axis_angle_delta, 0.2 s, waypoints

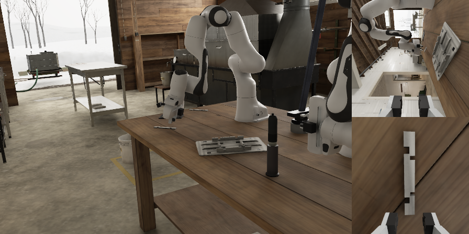R 503 -460 51, 16 -20 -97, -78 -63 0, 32. L 357 349 186, 0 -100 1, 0 -1 -100, 21. Camera 1281 1202 523, -42 -87 -24, -89 45 -6

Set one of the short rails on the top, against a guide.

right position: -0.4 0.7 -1.3; rotation: -0.10 0.82 0.56 0.1
left position: 0.0 0.0 0.0
